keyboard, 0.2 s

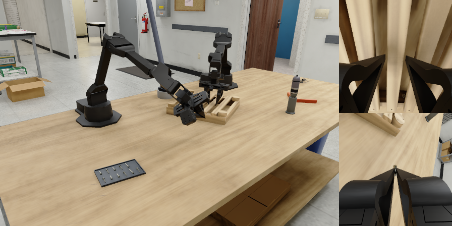R 138 407 975, 61 70 36, 79 -56 -25, 2. L 225 459 1280, -1 100 -1, -89 -1 45, 36. Camera 512, 0 37 93, 100 0 0

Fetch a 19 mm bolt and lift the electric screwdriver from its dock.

R> x2
